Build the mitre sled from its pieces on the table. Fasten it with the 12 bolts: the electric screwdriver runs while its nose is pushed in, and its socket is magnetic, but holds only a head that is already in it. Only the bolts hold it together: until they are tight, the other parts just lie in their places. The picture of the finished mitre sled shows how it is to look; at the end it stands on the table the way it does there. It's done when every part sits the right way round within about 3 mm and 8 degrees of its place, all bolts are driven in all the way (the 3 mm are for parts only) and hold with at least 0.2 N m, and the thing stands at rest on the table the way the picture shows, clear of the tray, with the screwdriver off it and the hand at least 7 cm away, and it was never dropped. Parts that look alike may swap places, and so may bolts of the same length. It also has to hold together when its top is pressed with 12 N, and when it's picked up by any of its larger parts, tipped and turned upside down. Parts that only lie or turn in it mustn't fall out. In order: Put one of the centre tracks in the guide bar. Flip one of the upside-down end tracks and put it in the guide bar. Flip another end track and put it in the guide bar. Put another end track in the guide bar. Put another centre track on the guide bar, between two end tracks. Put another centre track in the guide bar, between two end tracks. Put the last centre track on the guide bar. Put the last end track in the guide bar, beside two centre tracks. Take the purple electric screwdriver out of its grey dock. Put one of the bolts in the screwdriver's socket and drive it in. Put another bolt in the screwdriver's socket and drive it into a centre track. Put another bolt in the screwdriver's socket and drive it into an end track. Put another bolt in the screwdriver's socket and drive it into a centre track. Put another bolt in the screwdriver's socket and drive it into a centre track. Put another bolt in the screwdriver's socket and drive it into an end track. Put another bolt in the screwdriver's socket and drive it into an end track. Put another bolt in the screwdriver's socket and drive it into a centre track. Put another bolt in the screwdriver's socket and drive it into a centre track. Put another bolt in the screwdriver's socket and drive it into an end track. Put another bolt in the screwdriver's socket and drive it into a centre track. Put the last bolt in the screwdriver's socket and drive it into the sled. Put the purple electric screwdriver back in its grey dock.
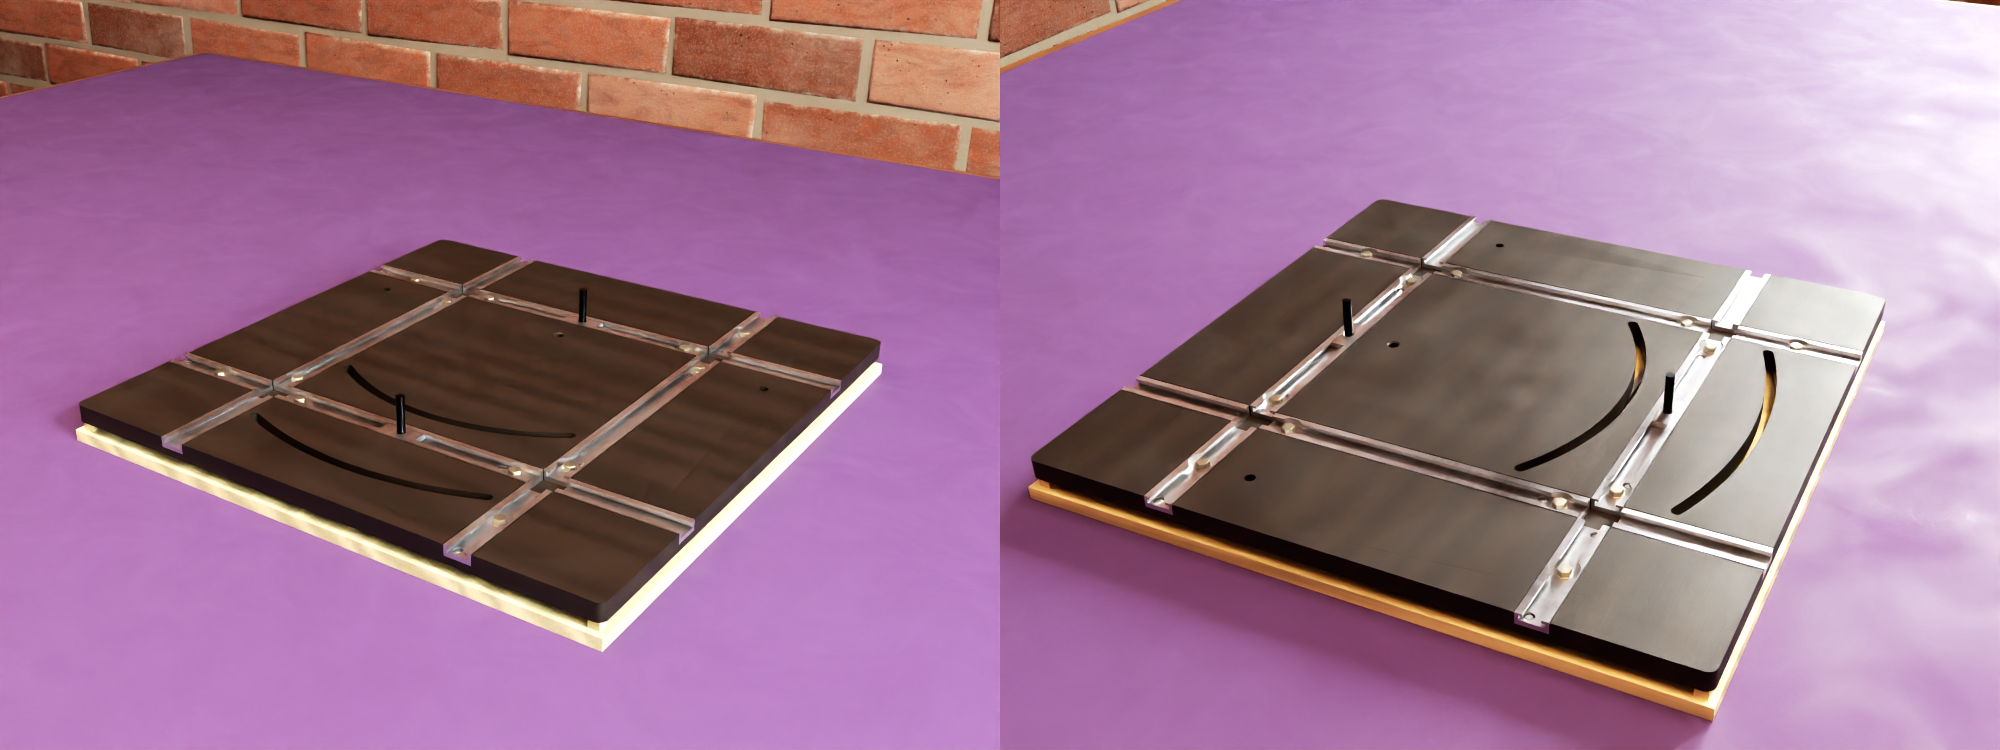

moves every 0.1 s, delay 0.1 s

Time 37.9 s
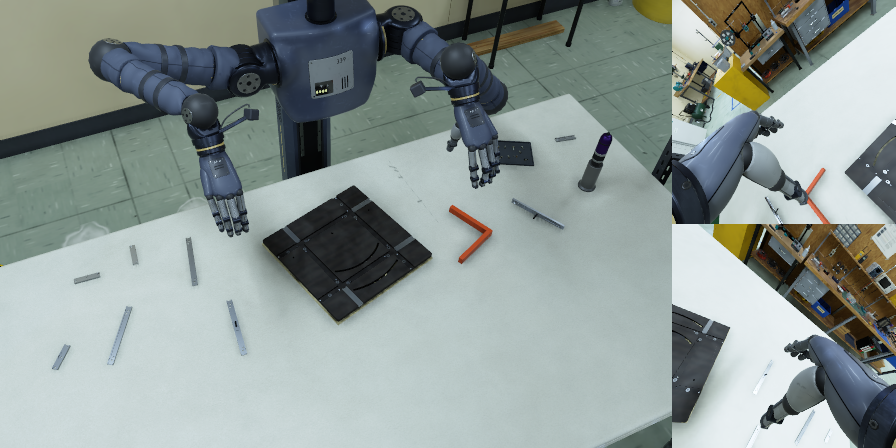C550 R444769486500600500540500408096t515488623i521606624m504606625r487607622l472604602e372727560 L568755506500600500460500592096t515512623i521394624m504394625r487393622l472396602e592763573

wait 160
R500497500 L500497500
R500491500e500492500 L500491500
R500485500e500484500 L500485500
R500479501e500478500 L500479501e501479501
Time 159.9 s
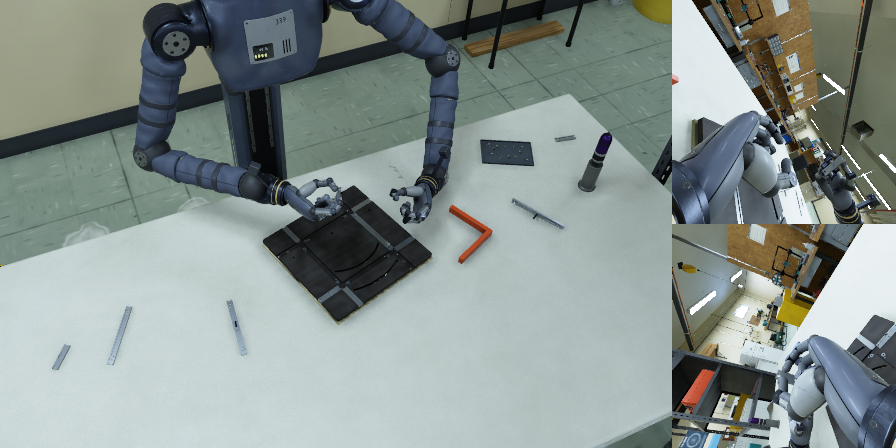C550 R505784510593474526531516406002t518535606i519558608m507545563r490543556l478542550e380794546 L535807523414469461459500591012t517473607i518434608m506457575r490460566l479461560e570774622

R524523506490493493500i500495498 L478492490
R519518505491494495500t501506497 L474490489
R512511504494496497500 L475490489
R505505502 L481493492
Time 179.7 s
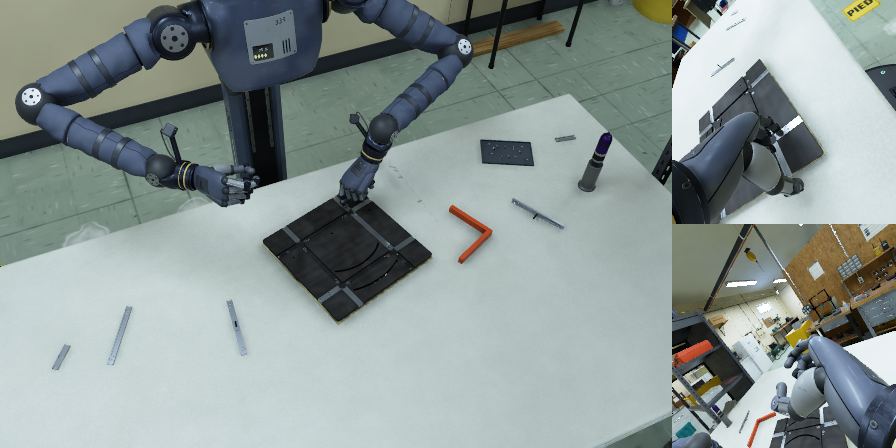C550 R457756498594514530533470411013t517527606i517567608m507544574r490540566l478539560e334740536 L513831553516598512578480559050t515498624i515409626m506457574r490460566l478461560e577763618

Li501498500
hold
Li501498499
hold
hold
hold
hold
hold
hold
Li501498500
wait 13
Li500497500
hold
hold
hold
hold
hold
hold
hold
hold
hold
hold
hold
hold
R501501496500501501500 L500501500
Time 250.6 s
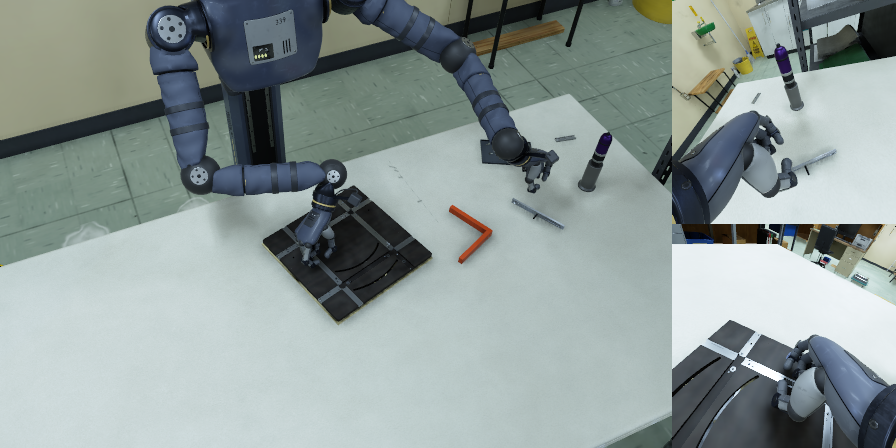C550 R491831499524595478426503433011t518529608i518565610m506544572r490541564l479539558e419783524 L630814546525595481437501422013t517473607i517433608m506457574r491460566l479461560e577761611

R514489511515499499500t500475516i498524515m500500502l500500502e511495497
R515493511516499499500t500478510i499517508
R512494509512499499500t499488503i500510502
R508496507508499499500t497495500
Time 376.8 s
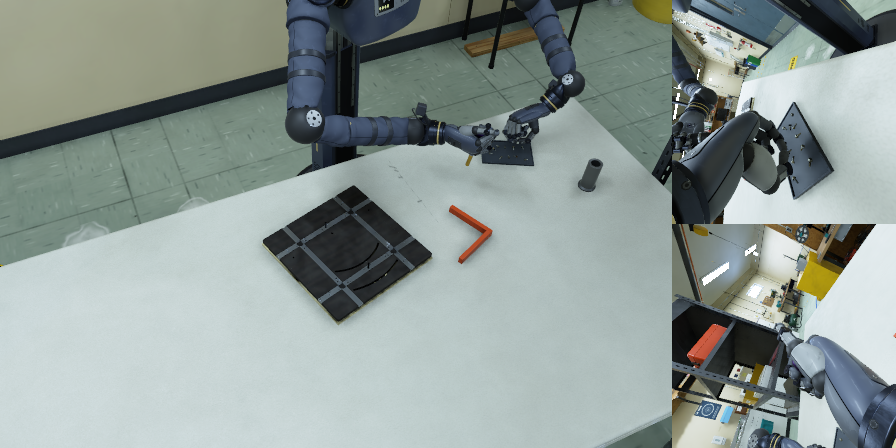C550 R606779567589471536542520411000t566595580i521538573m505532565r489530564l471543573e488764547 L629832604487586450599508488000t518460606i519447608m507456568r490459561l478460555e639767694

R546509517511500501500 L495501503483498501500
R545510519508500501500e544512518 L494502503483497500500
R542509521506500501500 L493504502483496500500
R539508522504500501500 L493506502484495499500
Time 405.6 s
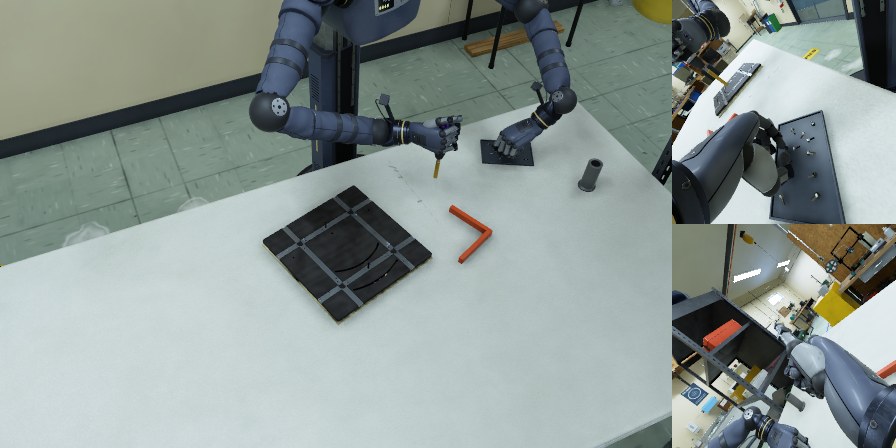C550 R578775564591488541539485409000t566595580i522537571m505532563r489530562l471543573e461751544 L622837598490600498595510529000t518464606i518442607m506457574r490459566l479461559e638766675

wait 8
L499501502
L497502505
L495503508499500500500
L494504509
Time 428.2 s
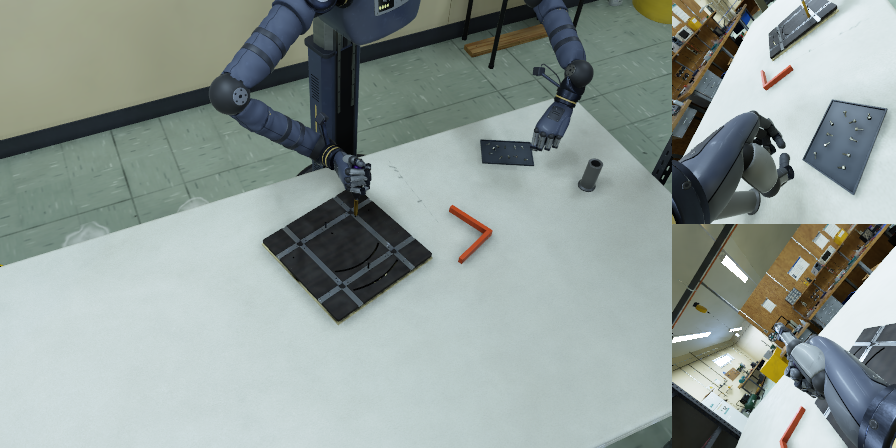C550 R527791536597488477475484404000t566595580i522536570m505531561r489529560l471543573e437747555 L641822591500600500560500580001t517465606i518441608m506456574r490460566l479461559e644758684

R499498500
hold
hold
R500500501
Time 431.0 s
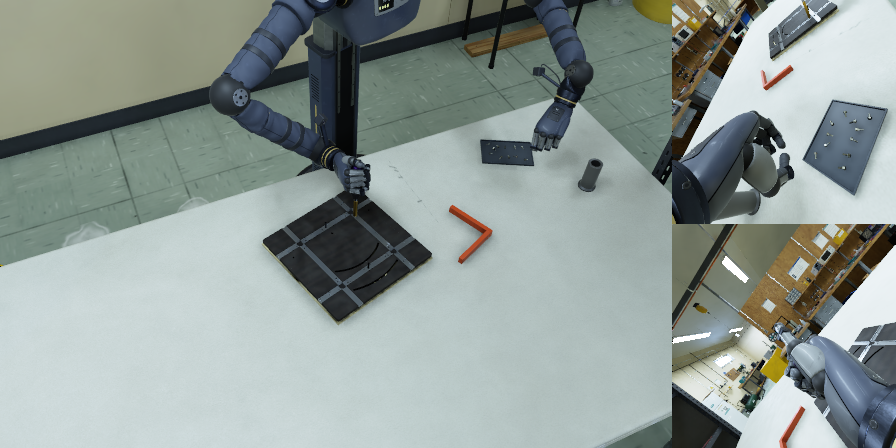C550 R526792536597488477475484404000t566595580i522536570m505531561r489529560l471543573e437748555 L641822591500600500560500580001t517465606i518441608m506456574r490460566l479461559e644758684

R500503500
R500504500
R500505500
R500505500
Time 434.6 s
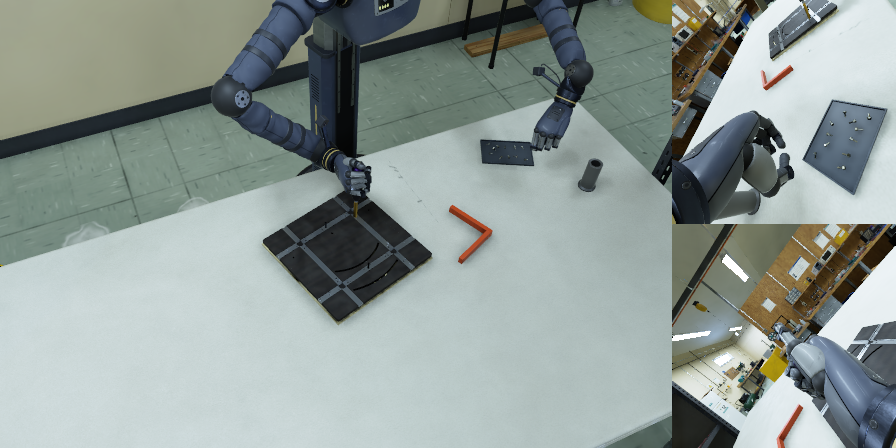C550 R527794536597489477476483404000t566595580i522536569m505531561r489529559l471543573e438749555 L641822591500600500560500580001t517465606i518441608m506456574r490460566l479461559e644758684

Ri500500497r499501497l501500498
Ri500500496
hold
hold
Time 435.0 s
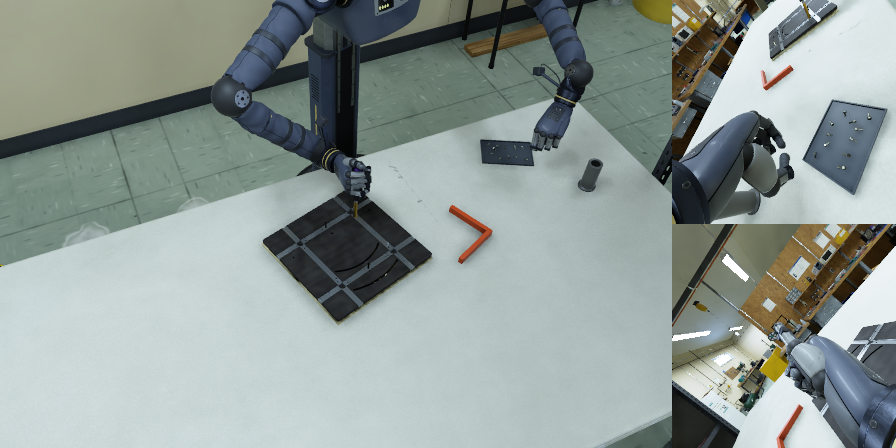C550 R527794536597489477476483404000t566595580i522536569m505531561r489528559l472543573e438749555 L641822591500600500560500580001t517465606i518441608m506456574r490460566l479461559e644758684

Rl500499499
hold
hold
Rl500499498
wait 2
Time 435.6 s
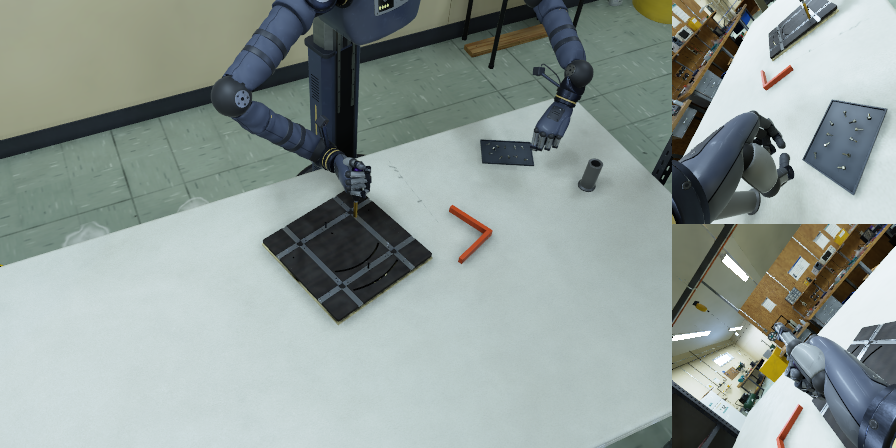C550 R527794536597489477476483404000t566595580i522536569m505531561r489528559l472542572e438749555 L641822591500600500560500580001t517465606i518441608m506456574r490460566l479461559e644758684

hold
R499504501
hold
R500504500
R500504500
hold
R500505500
hold
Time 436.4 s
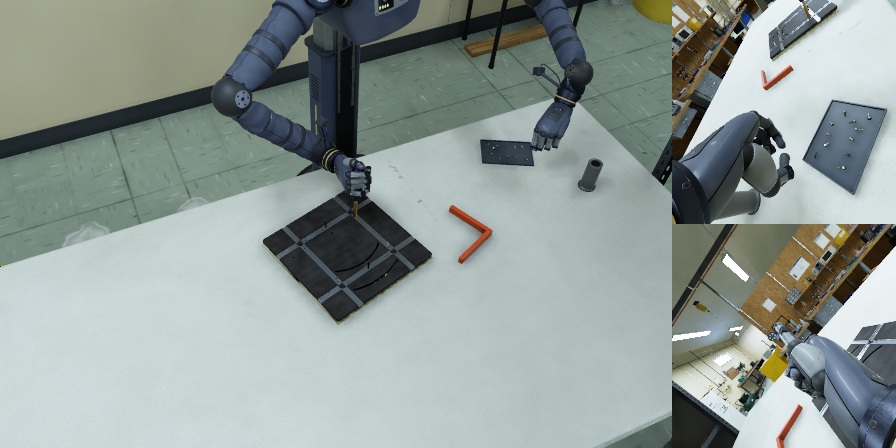C550 R527794536597489477476483405000t566595580i522536569m505531561r489528559l472542572e438749555 L641822591500600500560500580001t517465606i518441608m506456574r490460566l479461559e644758684

hold
R499505501
hold
hold
R499506500
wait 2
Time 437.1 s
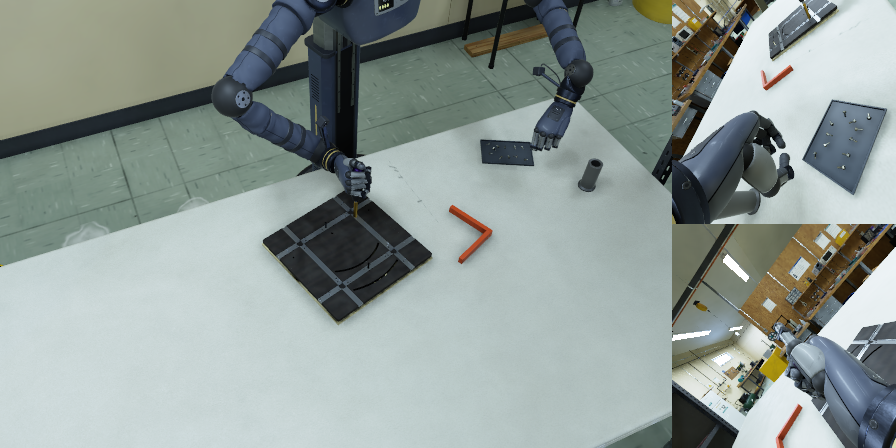C550 R527795536597490477476483405000t567595580i522536569m506531561r489528559l472542572e438749555 L641822591500600500560500580001t517465606i518441608m506456574r490460566l479461559e644758684

hold
hold
hold
hold
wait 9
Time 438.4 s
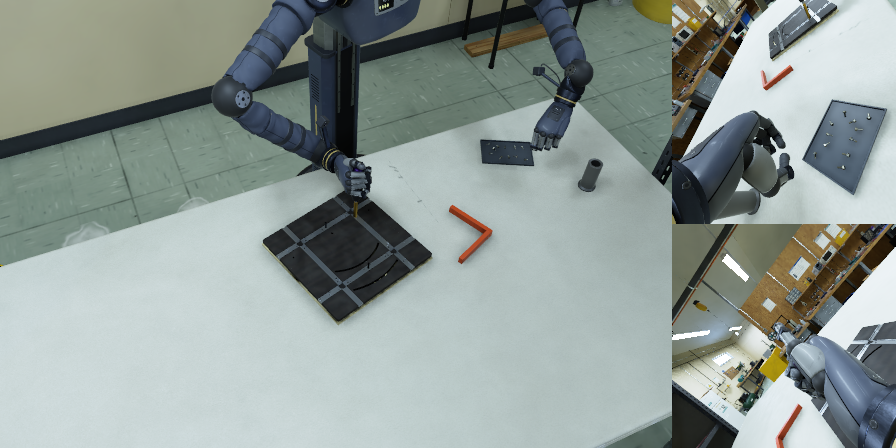C550 R527795536597490477476483405000t567595580i522536569m506531561r489528559l472542572e438749555 L641822591500600500560500580001t517465606i518441608m506456574r490460566l479461559e644758684

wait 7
R499506500
R499507500
hold
hold
hold
hold
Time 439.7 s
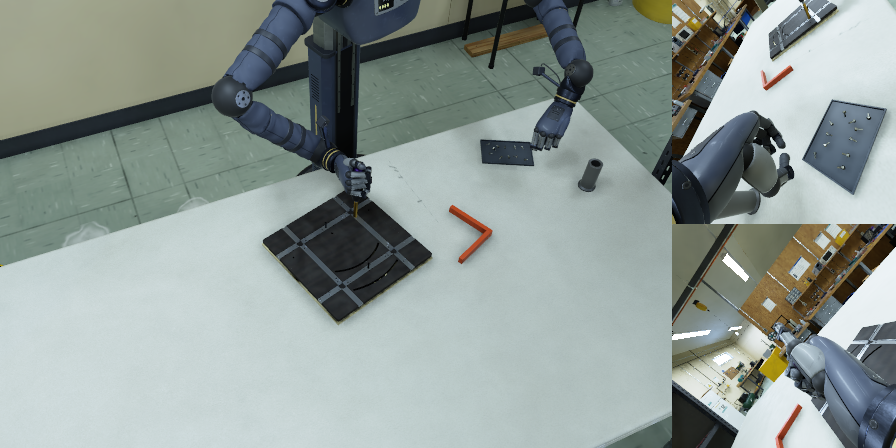C550 R527795536597490477476483405000t567595580i522536569m506531561r489528559l472542572e438749555 L641822591500600500560500580001t517465606i518441608m506456574r490460566l479461559e644758684

hold
hold
hold
hold
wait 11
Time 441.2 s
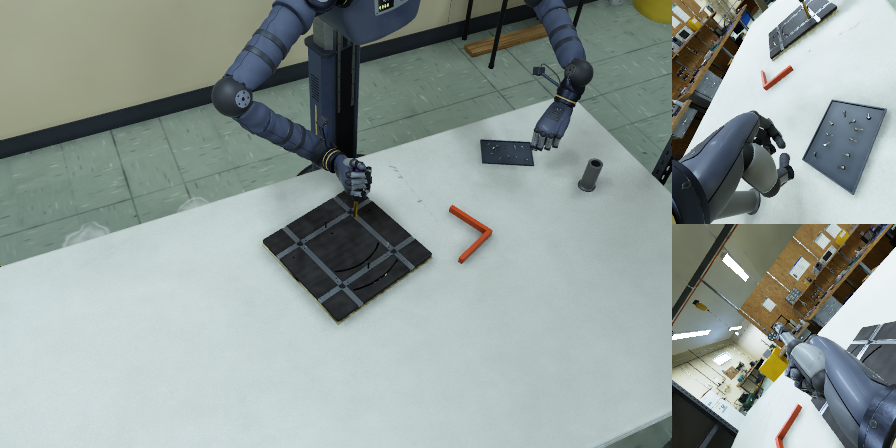C550 R527795536597490477476483405000t567595580i522536569m506531561r489528559l472542572e438749555 L641822591500600500560500580001t517465606i518441608m506456574r490460566l479461559e644758684

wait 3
R499506500
R499505500
R498503500
R498501500
R498498500
R498496500
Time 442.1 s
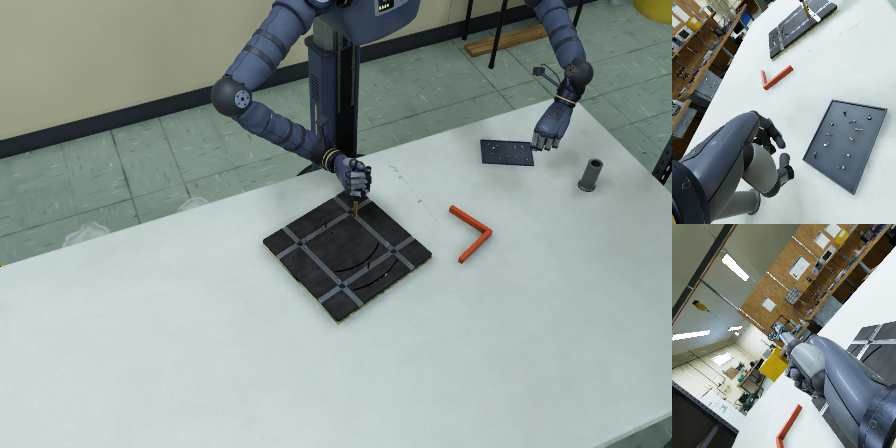C550 R527794536597490477476483404000t567595580i522536569m506531561r489528559l472542572e438749555 L641822591500600500560500580001t517465606i518441608m506456574r490460566l479461559e644758684

R498495500
R499493500
R499493501r500501497
R499495501
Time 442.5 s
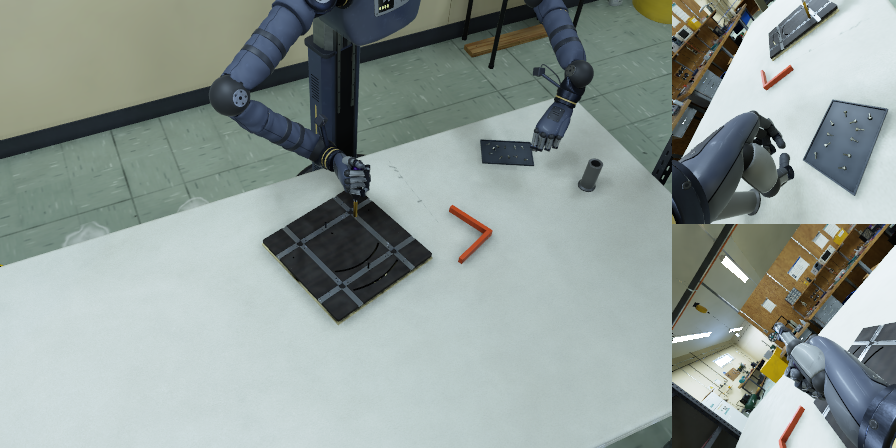C550 R526792536597488477475484404000t566595580i522536569m505531561r489528559l472542572e436747555 L641822591500600500560500580001t517465606i518441608m506456574r490460566l479461559e644758684

hold
R500499500r500501496
hold
hold
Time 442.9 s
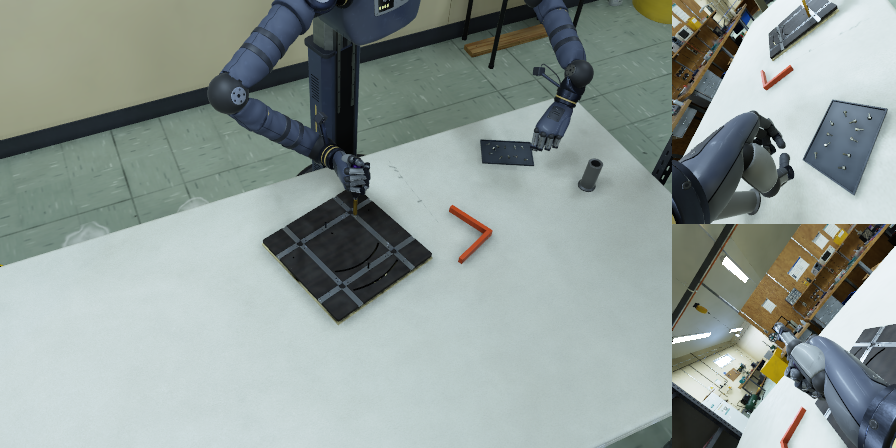C550 R526791536597488477475484404000t566595580i522536569m505531561r489528559l472541572e436747555 L641822591500600500560500580001t517465606i518441608m506456574r490460566l479461559e644758684

hold
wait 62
R501500500
R501501500
R501502500
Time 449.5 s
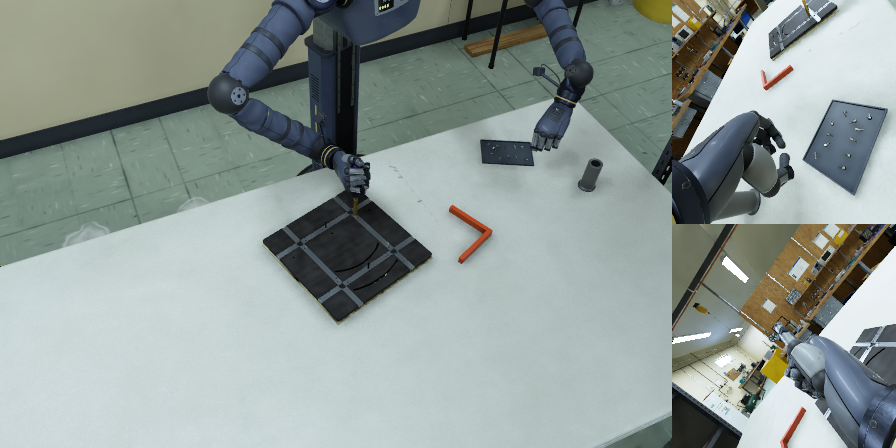C550 R526791536597488477475484404000t566595580i522535569m505531561r489528558l472541572e436747555 L641822591500600500560500580001t517465606i518441608m506456574r490460566l479461559e644758684

R501503500
R501504500
R501504500
R501503500
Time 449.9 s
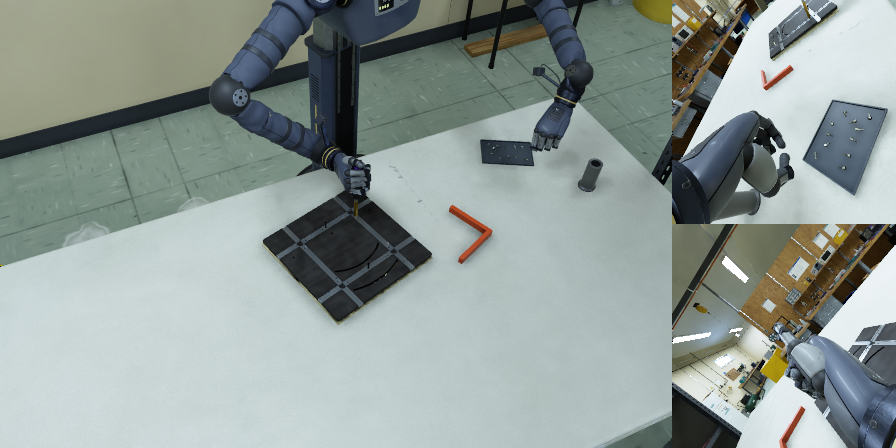C550 R527792536597488477475484404000t566595580i522535569m505531561r489528558l472541572e437748555 L641822591500600500560500580001t517465606i518441608m506456574r490460566l479461559e644758684

R501504501
R501505500
R500505500
R500505500
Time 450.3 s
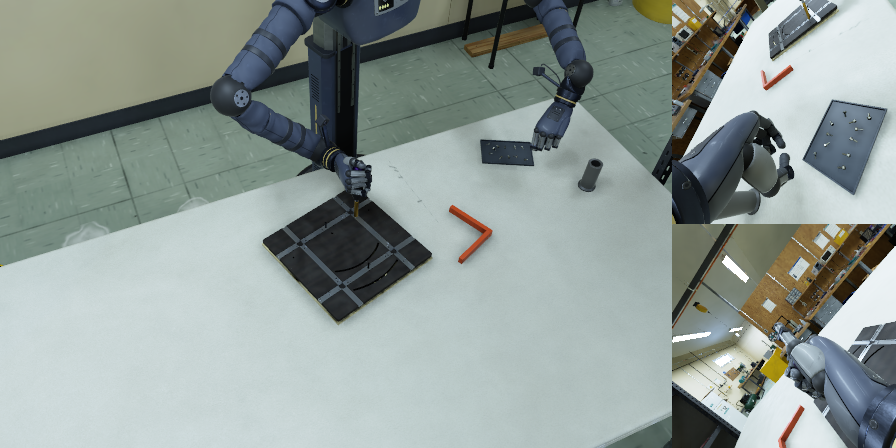C550 R527793536597489477476483404000t566595580i522535569m505531561r489528558l472541572e438749555 L641822591500600500560500580001t517465606i518441608m506456574r490460566l479461559e644758684

hold
hold
R499504500e505503497
Rl500500498
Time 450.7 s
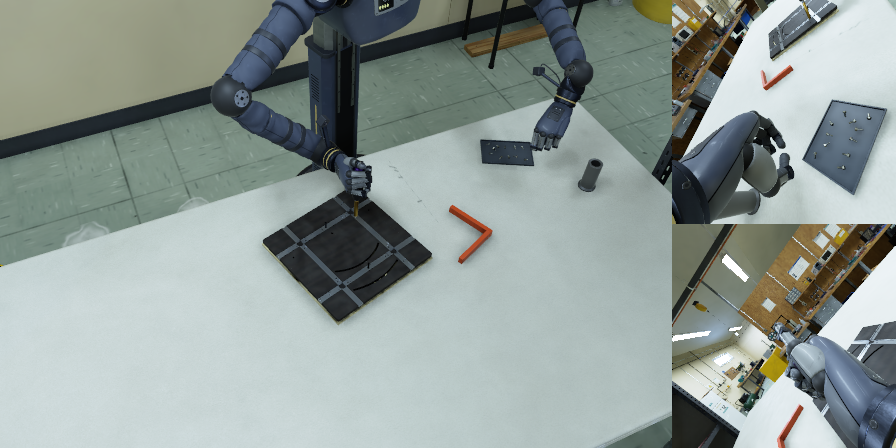C550 R527794536597489477476483404000t566595580i522536569m506531561r489528558l472541572e438749554 L641822591500600500560500580001t517465606i518441608m506456574r490460566l479461559e644759684

R500504499 L501500499
hold
hold
R500505499
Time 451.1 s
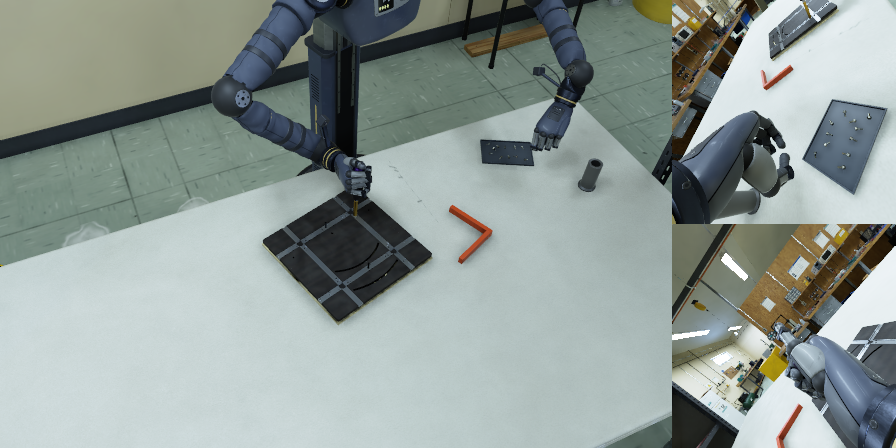C550 R527794536597490477476484404000t567595580i522535569m506531561r489528558l472541572e438749554 L641822591500600500560500580001t517465606i518441608m506456574r490460566l479461559e644759684

hold
R499505500
hold
R499506499
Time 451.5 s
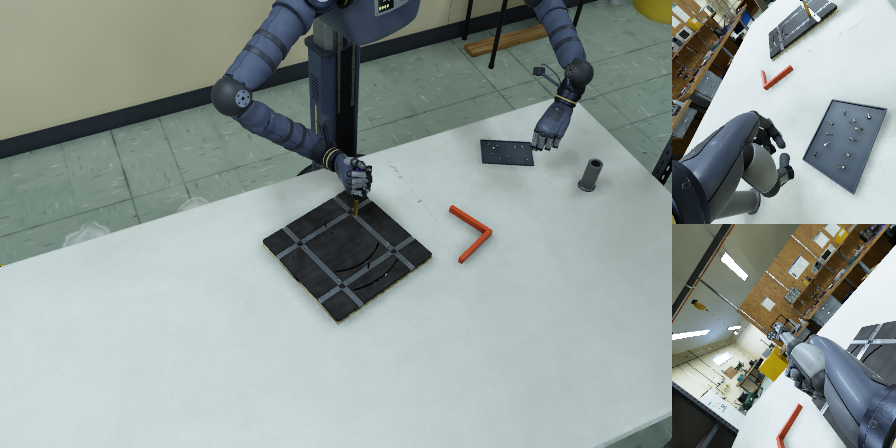C550 R527794536597490477476484404000t567595580i522536569m506531561r489528558l472541572e438749554 L641822591500600500560500580001t517465606i518441608m506456574r490460566l479461559e644759684

hold
hold
hold
hold
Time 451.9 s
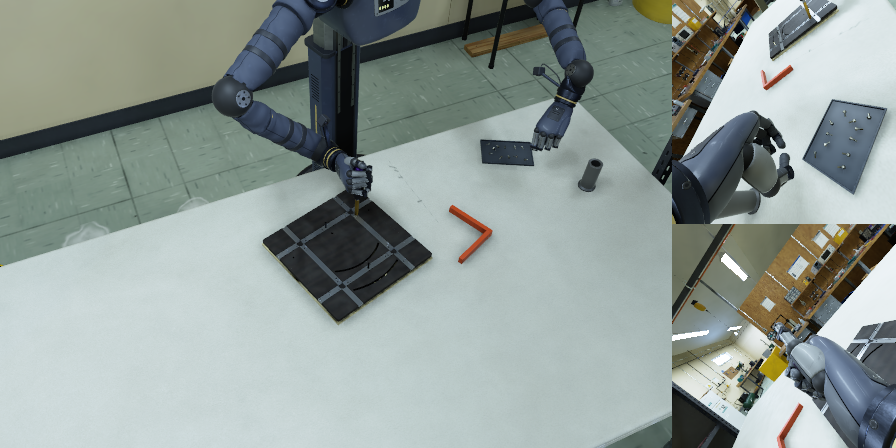C550 R528794536597490477476484404000t567595580i522536569m506531561r489528558l472541572e438749554 L641822591500600500560500580001t517465606i518441608m506456574r490460566l479461559e644759684

hold
hold
hold
hold
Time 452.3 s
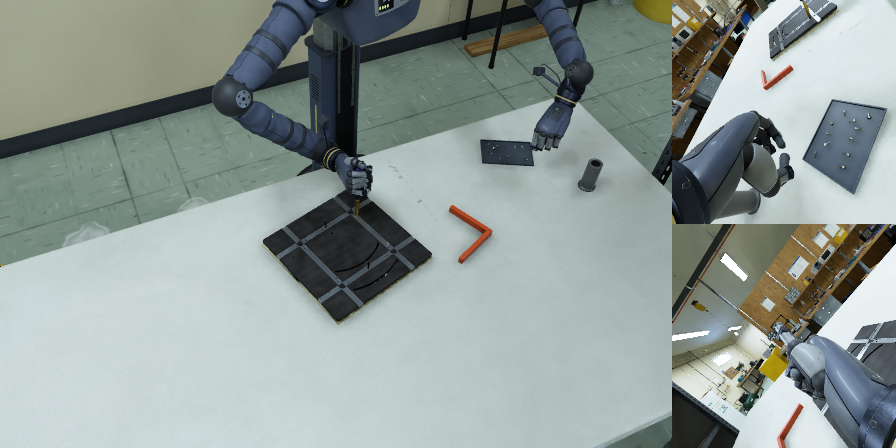C550 R528794536597490477476484404000t567595580i522536569m506531561r489528558l472541572e439749554 L641822591500600500560500580001t517465606i518441608m506456574r490460566l479461559e644759684

Rr499501496
hold
hold
hold
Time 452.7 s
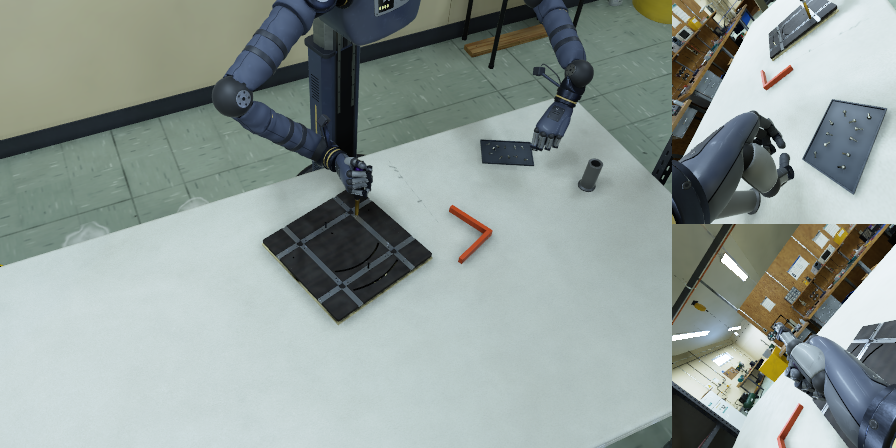C550 R528794536597490477476484404000t567595580i522535569m506530560r489527558l472541572e439749554 L641822591500600500560500580001t517465606i518441608m506456574r490460566l479461559e644759684

hold
hold
hold
hold
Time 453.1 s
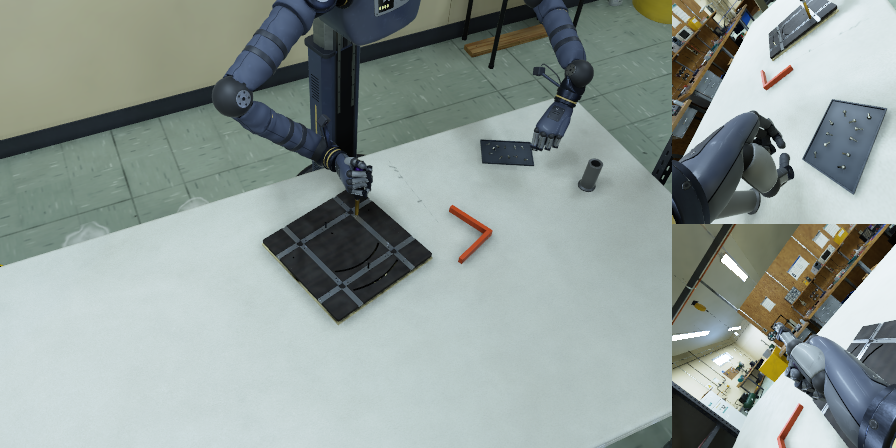C550 R528794536597489477476484404000t567595580i522535569m506530560r489527557l472541572e439749554 L641822591500600500560500580001t517465606i518441608m506456574r490460566l479461559e644759684

hold
hold
hold
hold
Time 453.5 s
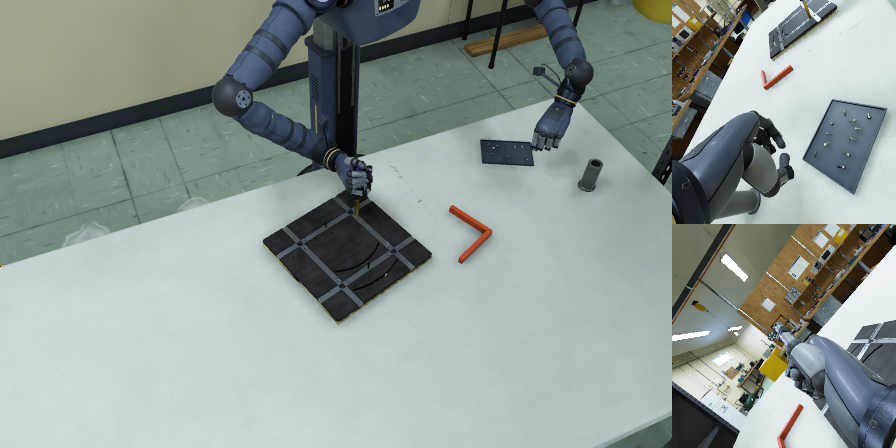C550 R528794536597489477476484404000t567594580i522535569m506530560r489527557l472541572e439749554 L641822591500600500560500580001t517465606i518441608m506456574r490460566l479461559e644759684

hold
hold
hold
hold
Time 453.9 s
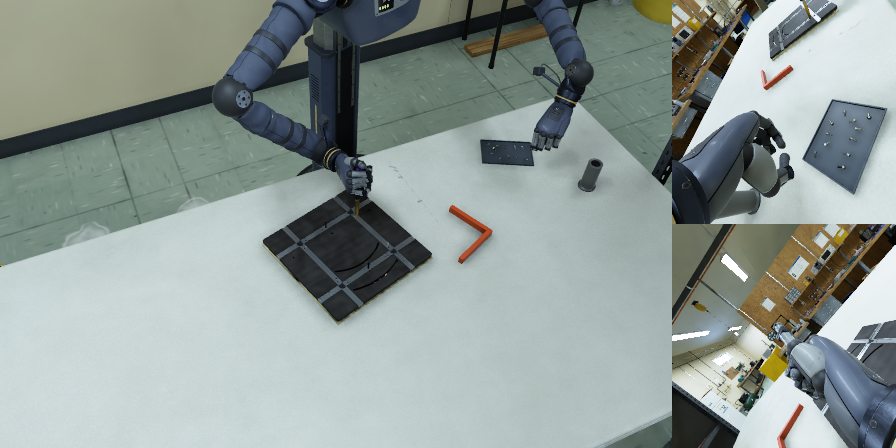C550 R528794536597489477476484404000t567594580i522535569m506530560r489527557l472541572e439749554 L641822591500600500560500580001t517465606i518441608m506456574r490460566l479461559e644759684

hold
Rr500502496
hold
hold
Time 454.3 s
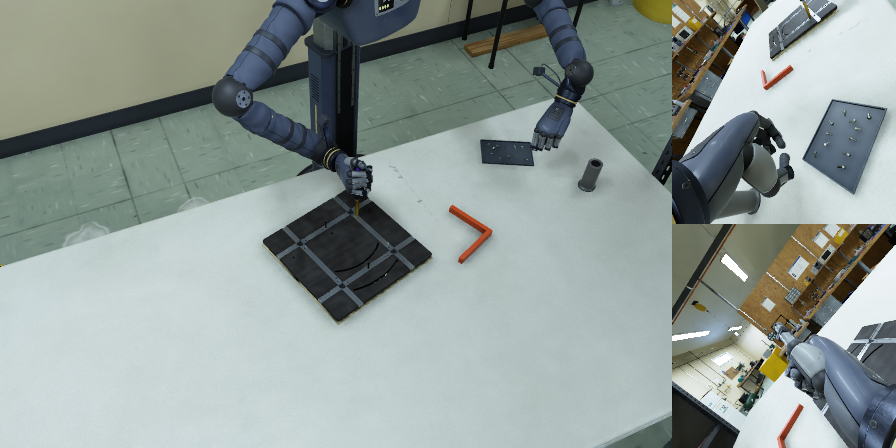C550 R528794536597489477476484404000t567594580i522535569m506530560r489527557l472541572e439749554 L641822591500600500560500580001t517465606i518441608m506456574r490460566l479461559e644759684

hold
hold
hold
hold
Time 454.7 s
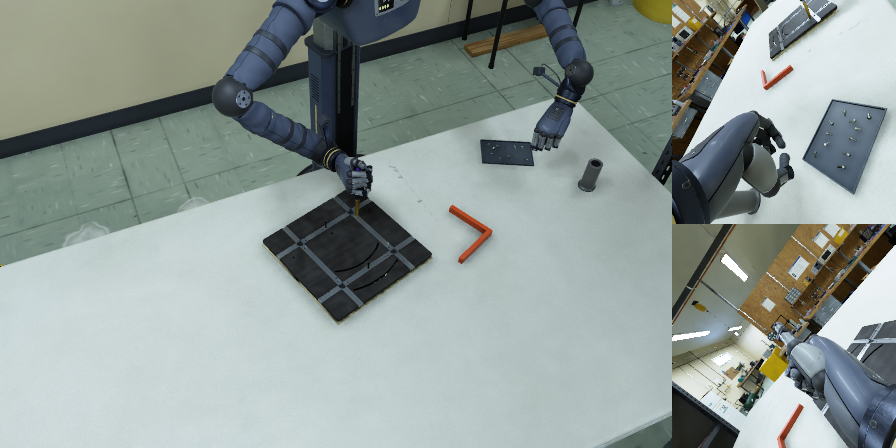C550 R528794536597489477476484404000t567594580i522535569m506530560r489527557l472541572e439749554 L641822591500600500560500580001t517465606i518441608m506456574r490460566l479461559e644759684

hold
hold
hold
hold
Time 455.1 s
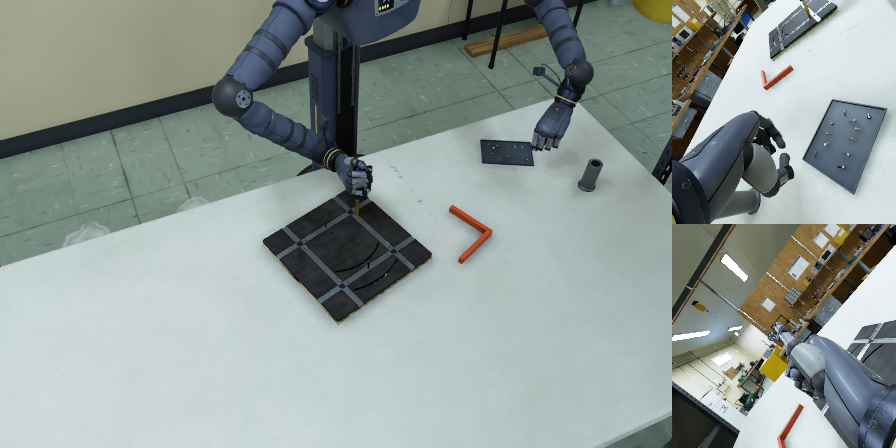C550 R528794536597489477476484404000t567594580i522535569m506530560r489527557l472541572e439749554 L641822591500600500560500580001t517465606i518441608m506456574r490460566l479461559e644759684

hold
hold
hold
hold
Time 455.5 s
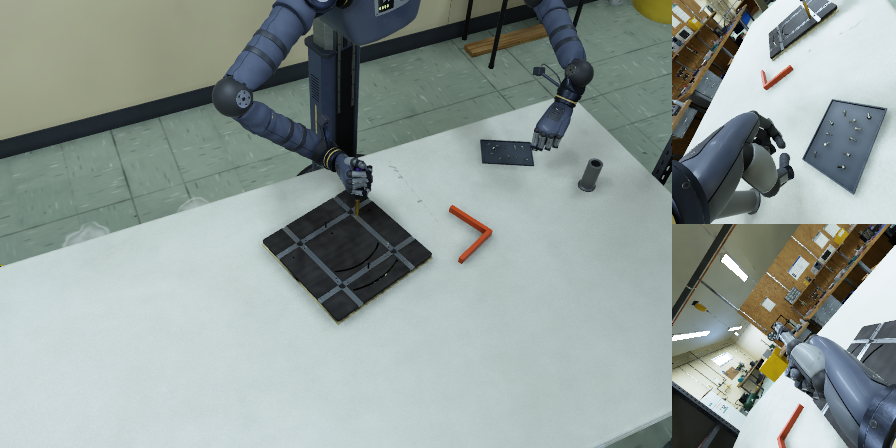C550 R528794536597489477476484404000t567594580i522535569m506530560r489527557l472541572e439749554 L641822591500600500560500580001t517465606i518441608m506456574r490460566l479461559e644759684

hold
hold
R498506499
R498505499
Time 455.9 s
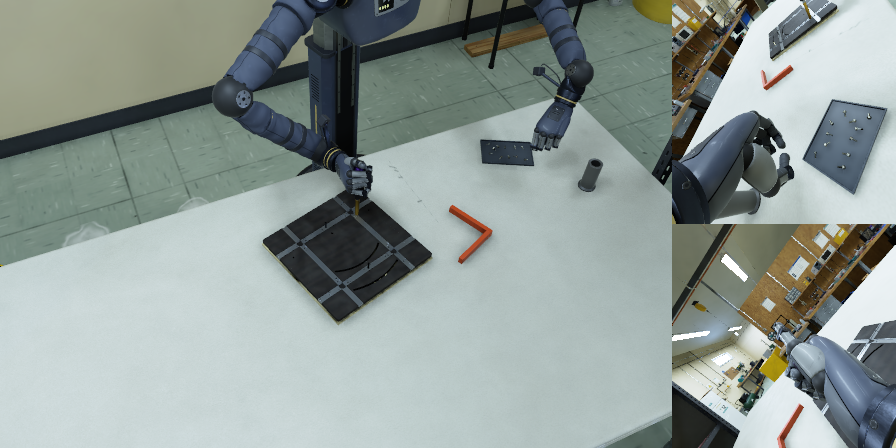C550 R528794536597489477476484404000t567594580i522535569m506530560r489527557l472541572e439749554 L641822591500600500560500580001t517465606i518441608m506456574r490460566l479461559e644759684

R498503499
R498499498
R499494499
R499489500
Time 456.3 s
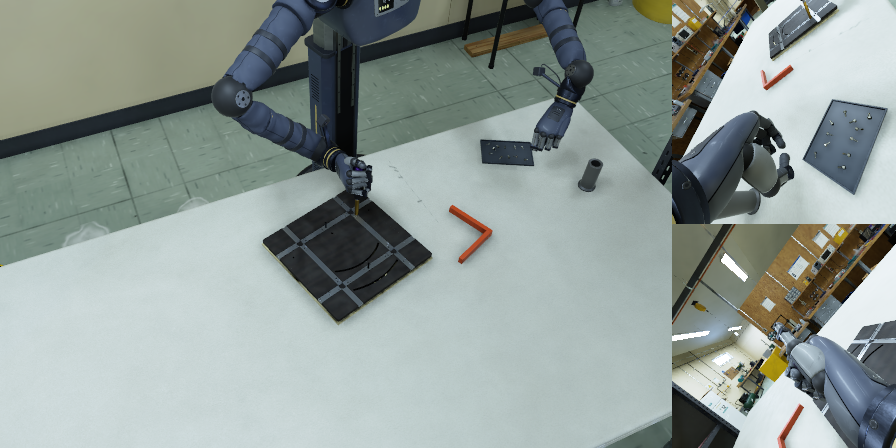C550 R527793536597489477476484404000t567594580i522535569m506530560r489527557l472541572e438748554 L641822591500600500560500580001t517465606i518441608m506456574r490460566l479461559e644759684

R502484502
R507483510
R512485519
R517490528
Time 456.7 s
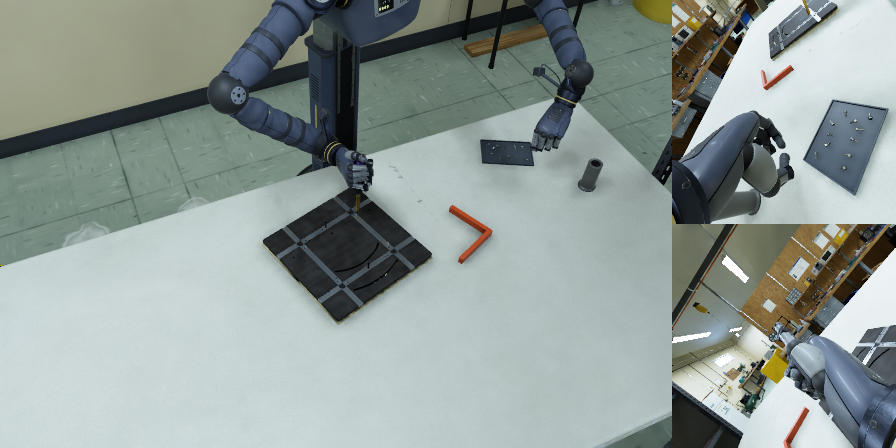C550 R529787539597488477475484404000t567594580i522535569m506530560r489527557l472541572e437747554 L641822591500600500560500580001t517465606i518441608m506456574r490460566l479461559e644759684

R521495534
R523498537e523525498
R524498537
R524498535
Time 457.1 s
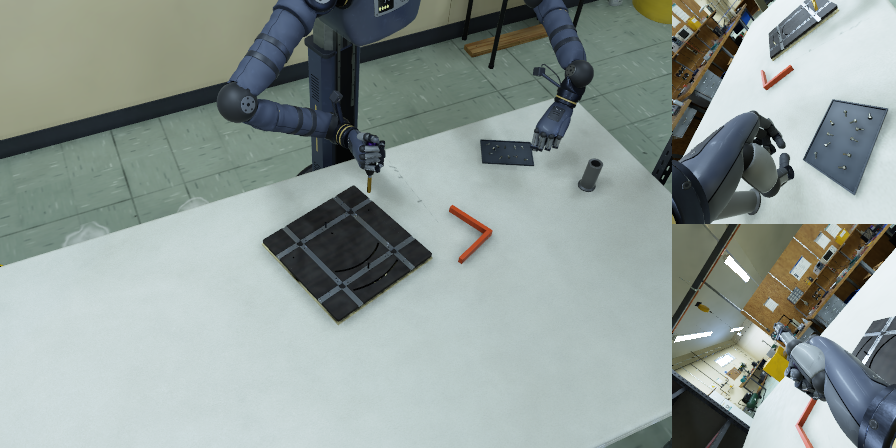C550 R538785553597488477475484404000t567594580i522535569m506530560r489527557l472541572e445757554 L641822591500600500560500580001t517465606i518441608m506456574r490460566l479461559e644758684

R521499533
R515498524
R509498514
R504499506
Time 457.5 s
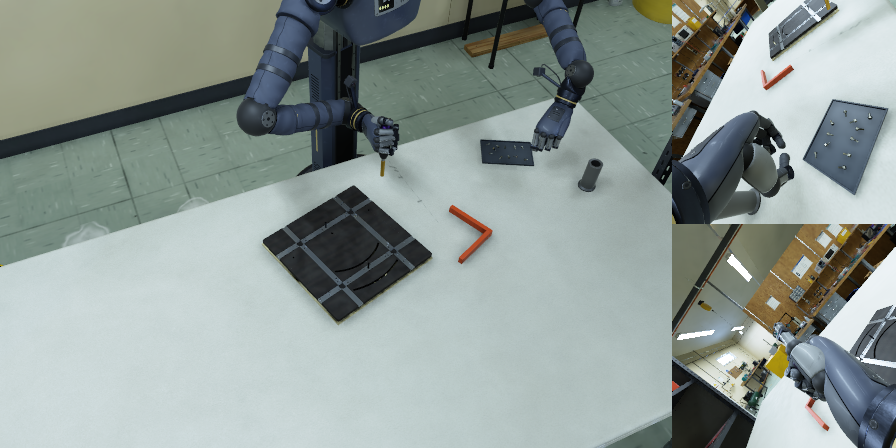C550 R546784565597488477475484404000t567594580i522535569m506530560r489527557l472541572e452766555 L641822591500600500560500580001t517465606i518441608m506456574r490460566l479461559e644758684

R501500502
hold
hold
hold
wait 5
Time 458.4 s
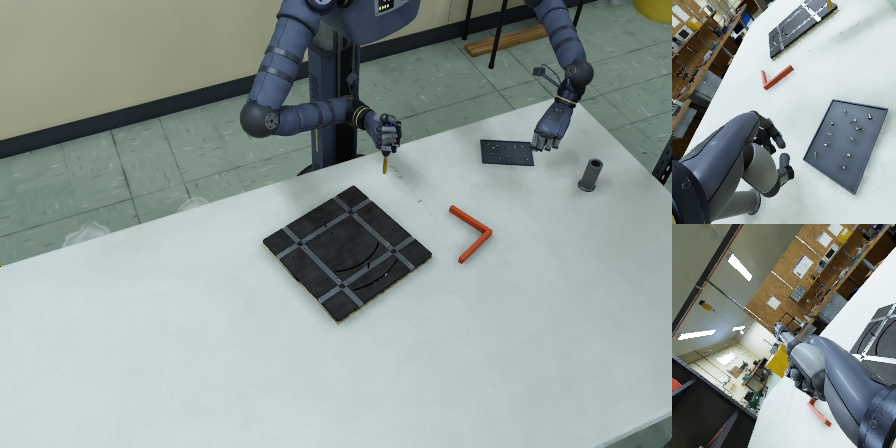C550 R546784566597488477475484404000t567594580i522535569m506530560r489527557l472541572e453766556 L641822591500600500560500580001t517465606i518441608m506456574r490460566l479461559e644758684

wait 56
Lt500499500
R500498500 L498501502500502500500
R501496500 L494503504500505501500
R501492500e502496497 L489506507499510501500
R501488500 L485508510499515501500
R502483499 L482510513499517501500
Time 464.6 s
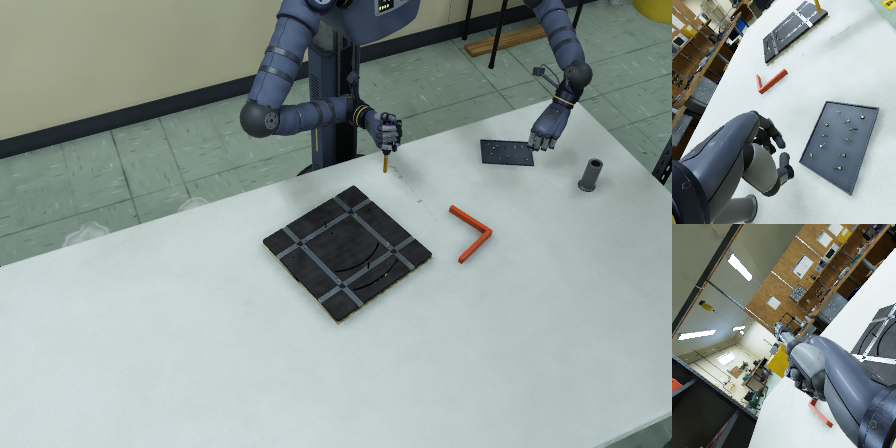C550 R547782566597488477475484404000t567594580i522535569m506530560r489527557l472541572e453765555 L637824593499600499569501573000t517464606i518441608m506456574r490460566l479461559e643760684

R503480499500498500500 L480511514500518501500
R509482498500494500500 L480512515500518501500
R516486498499490500500 L480512514499518502500
R523492498499486500500 L480511513499519502500
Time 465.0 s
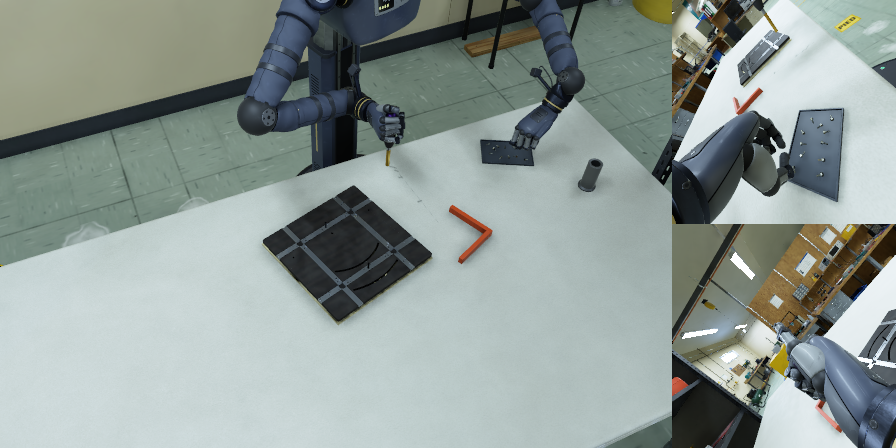C550 R550774566598488483481484403000t567594580i522535569m506530560r489527557l472541572e452760552 L629829599498600499586503552000t517464606i518441608m506456574r490460566l479461559e641762684

R527498497499484500500 L481511513500519501500
R530501496499483500500e509488489 L482512512500516501500
R531502496499482500500 L485513510500513501500
R530502496500482501500 L491512507500508501500
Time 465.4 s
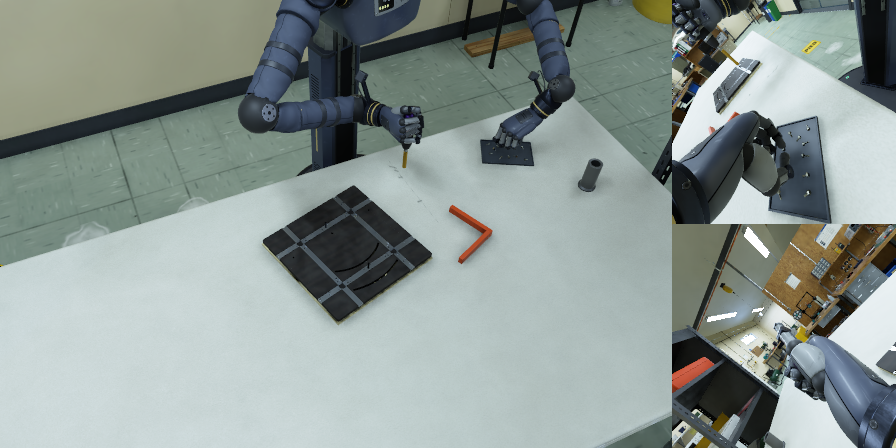C550 R562773565599486507504482402000t567594580i522535569m506530560r489527557l472541572e455756548 L621834604495600499596505528000t517464606i518441608m506456574r490460566l479461559e640765682

R527502496500483501500 L497508503500504501500
R525501496499484501500 L499504501
R524501496499484501500
R519501497500488501500e513492493
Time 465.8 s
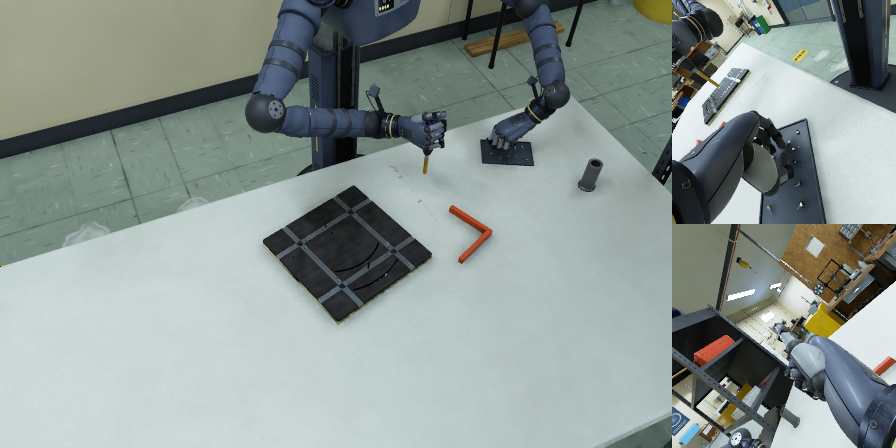C550 R574774565594486531529482406000t567594580i522535569m506530560r489527557l472541572e460752545 L619838605494600499597506522000t517464606i518441608m506456574r490460566l479461559e639766681

R512501499500493501500
R506500500500496501500
hold
hold
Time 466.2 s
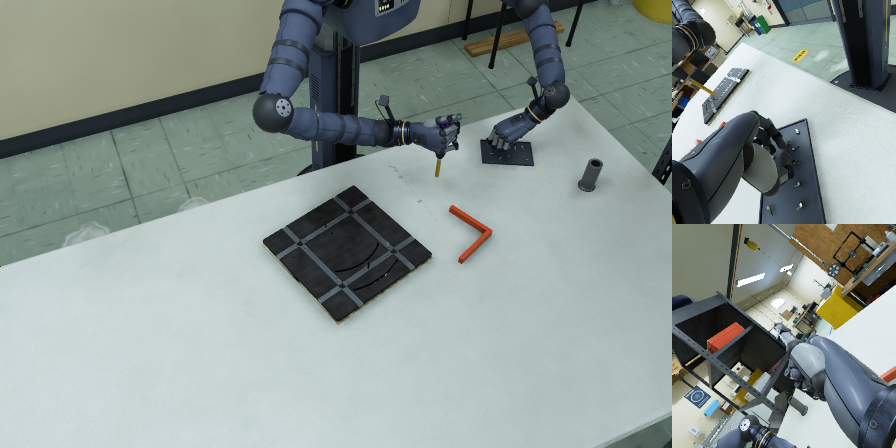C550 R579775565590486541538482409000t567594580i522535569m506530560r489527557l472541572e463751544 L619838605494600499597506522000t517464606i518441608m506456574r490460566l479461559e639766681

hold
hold
R500499500499500501500
hold
hold
